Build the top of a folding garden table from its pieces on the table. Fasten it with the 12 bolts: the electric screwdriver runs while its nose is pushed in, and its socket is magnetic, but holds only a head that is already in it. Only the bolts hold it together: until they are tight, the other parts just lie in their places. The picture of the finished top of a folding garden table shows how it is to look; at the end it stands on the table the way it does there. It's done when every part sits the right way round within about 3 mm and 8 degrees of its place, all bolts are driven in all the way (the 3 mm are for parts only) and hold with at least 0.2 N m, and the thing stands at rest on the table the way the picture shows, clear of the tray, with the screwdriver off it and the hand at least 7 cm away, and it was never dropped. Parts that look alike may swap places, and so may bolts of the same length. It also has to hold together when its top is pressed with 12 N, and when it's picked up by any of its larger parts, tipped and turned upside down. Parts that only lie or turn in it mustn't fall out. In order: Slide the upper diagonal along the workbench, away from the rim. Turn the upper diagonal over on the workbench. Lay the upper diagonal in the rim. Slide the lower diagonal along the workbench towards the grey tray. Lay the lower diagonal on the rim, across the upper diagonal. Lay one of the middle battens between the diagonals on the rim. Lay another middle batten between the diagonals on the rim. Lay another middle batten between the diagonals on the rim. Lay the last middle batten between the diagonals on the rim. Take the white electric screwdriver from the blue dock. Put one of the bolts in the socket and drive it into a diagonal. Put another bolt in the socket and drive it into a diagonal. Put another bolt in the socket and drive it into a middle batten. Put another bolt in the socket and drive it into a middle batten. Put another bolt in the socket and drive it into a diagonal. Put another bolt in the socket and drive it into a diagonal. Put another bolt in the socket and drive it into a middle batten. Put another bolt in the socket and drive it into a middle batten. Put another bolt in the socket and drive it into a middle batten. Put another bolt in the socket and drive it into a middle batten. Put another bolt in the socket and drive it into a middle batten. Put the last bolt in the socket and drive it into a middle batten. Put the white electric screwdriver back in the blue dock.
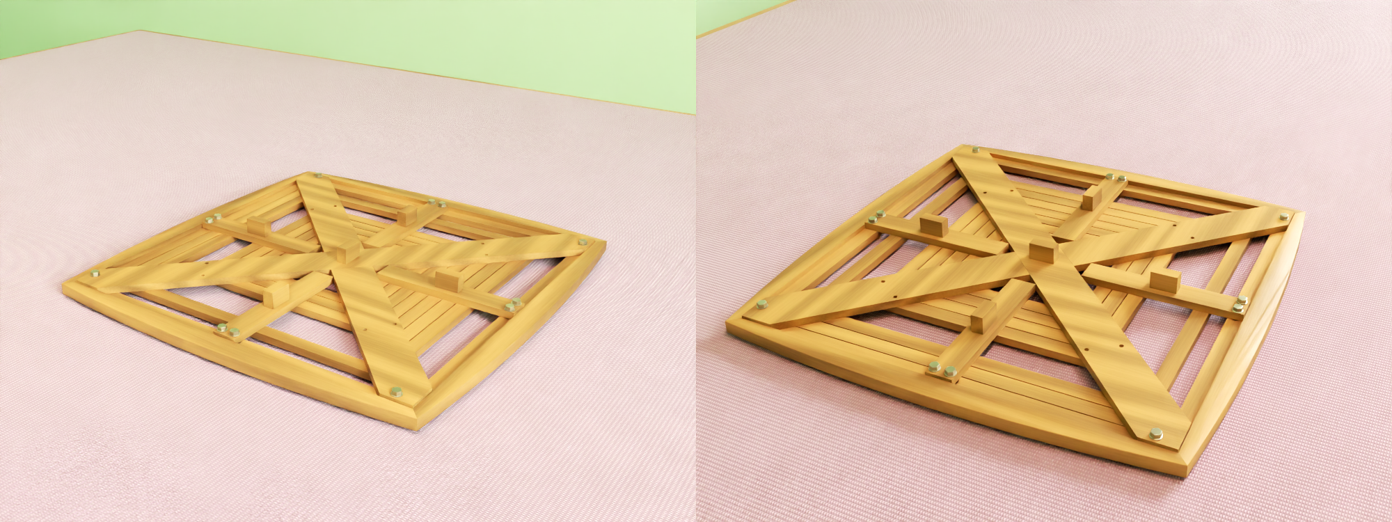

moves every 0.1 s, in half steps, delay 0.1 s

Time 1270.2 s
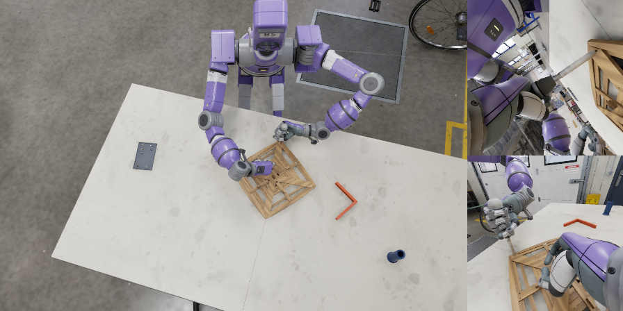C566 R524899417511582556598500481000t518536606i518558608m507543574r490540566e462869457 L534881438417505444556495417000t535436603i520463568m505464568r491467562e636827474

hold
hold
hold
hold
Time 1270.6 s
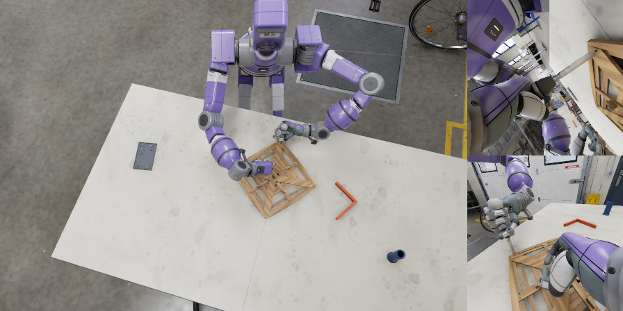C566 R524899417511582556598500481000t518536606i518558608m507543574r490540566e462869457 L534881438417505444556495417000t535436603i520463568m505464568r491467562e636827474

hold
hold
hold
L500502500m501491492
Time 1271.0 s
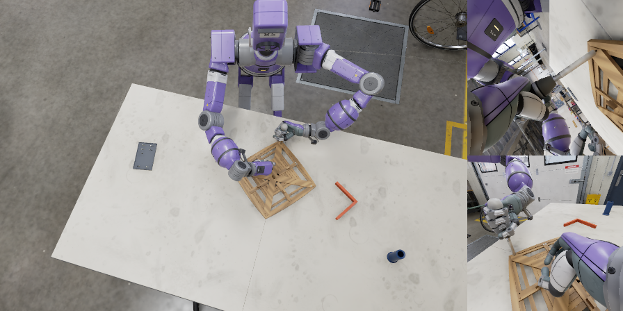C566 R524899417511582556598500481000t518536606i518558608m507543574r490540566e462869457 L534881438417505444556495417000t535436603i520463568m505464568r491467562e636827474

hold
L500504500
L500506500
hold
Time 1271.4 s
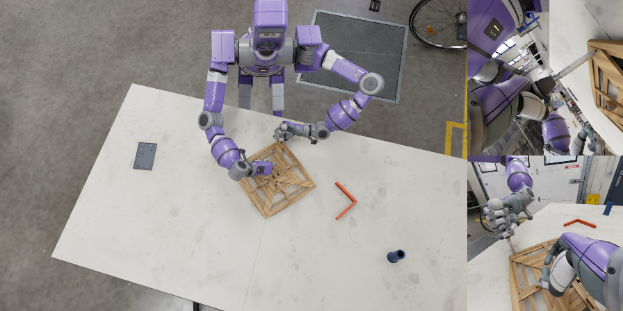C566 R524899417511582556598500481000t518536606i518558608m507543574r490540566e462869457 L534882438417506444555495417000t535436603i520463568m506464568r491467562e636827473

Lm500492492
L500504500r499492493
Lm499491492
L500506500
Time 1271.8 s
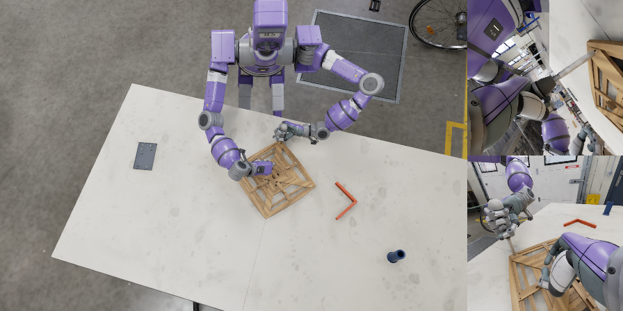C566 R524899417511582556598500481000t518536606i518558608m507543574r490540566e462869457 L534882438417506444555495417000t535436603i520463568m506464568r490467562e635827473

hold
hold
hold
hold
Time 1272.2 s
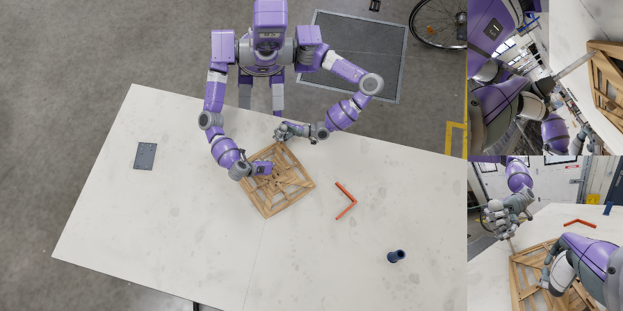C566 R524899417511582556598500481000t518536606i518558608m507543574r490540566e462869457 L534882438417506444556495417000t535436603i520463568m505464568r490467562e635827473

L500506500
hold
hold
hold
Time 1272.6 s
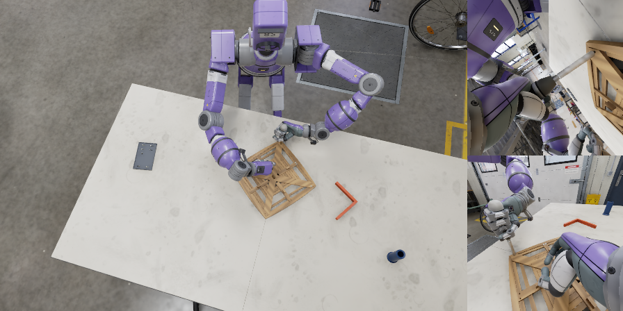C566 R524899417511582556598500481000t518536606i518558608m507543574r490540566e462869457 L534882438417506444556495417000t535436603i520463568m505464568r490467562e635827473

hold
hold
hold
hold
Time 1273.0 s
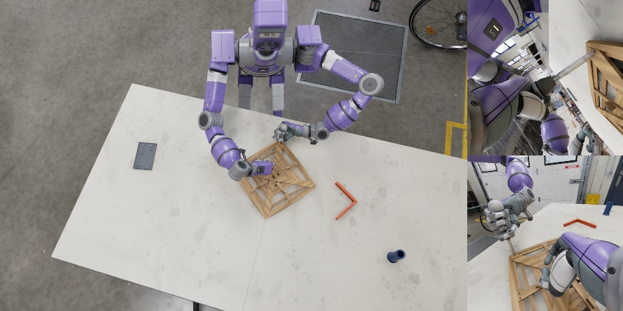C566 R524899417511582556598500481000t518536606i518558608m507543574r490540566e462869457 L534882438417506444556495417000t535436603i520463568m505464568r490467562e635827473

hold
hold
Lr500492492
hold
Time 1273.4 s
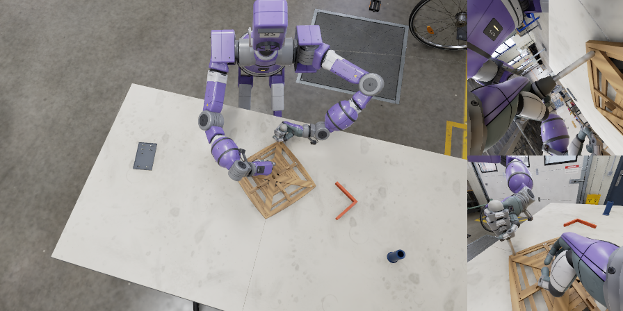C566 R524899417511582556598500481000t518536606i518558608m507543574r490540566e462869457 L534882438417506444556495417000t535436603i520463568m505464568r490467562e635827473

Le488490488
hold
hold
L502506501m501491492
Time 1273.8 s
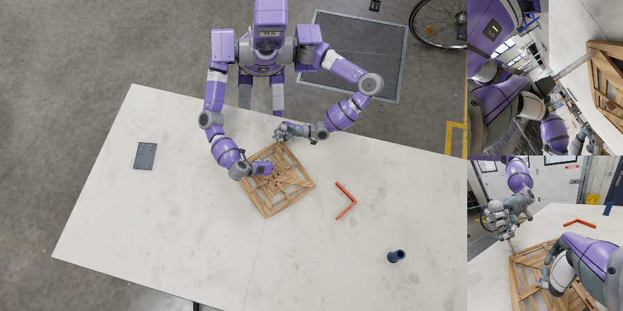C566 R524899417511582556598500481000t518536606i518558608m507543574r490540566e462868457 L534882438417506444555495417000t535436603i520463568m505464568r491467562e634825472

hold
L500506500
hold
hold
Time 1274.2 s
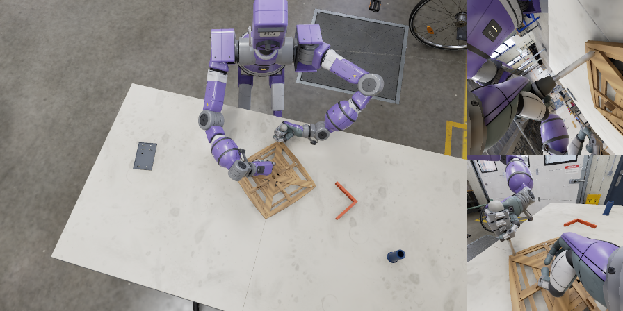C566 R524899417511582556598500481000t518536606i518558608m507543574r490540566e462868457 L534883438417506444555495417000t535436603i520463568m506464568r491467562e634825472

Lm500491492
hold
Lr499492493
Lm499491492
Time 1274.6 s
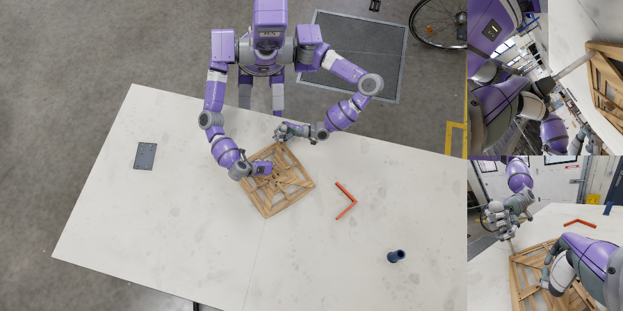C566 R524899417511582556598500481000t518536606i518558608m507543574r490540566e462868457 L534883438417506444555495417000t535436603i520463568m506464568r491467562e634825471

L500506500
hold
hold
hold
